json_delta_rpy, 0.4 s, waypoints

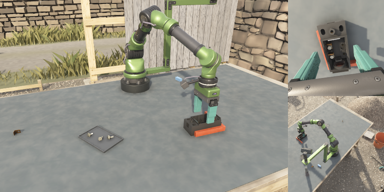R 510 99 68, 0 0 -100, -100 6 0, 80. Camera 1104 -386 493, -84 33 -43, 37 93 -1

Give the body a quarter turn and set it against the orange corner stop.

{"arm": {"position": {"x": -1.2, "y": -0.9, "z": -28.3}}}
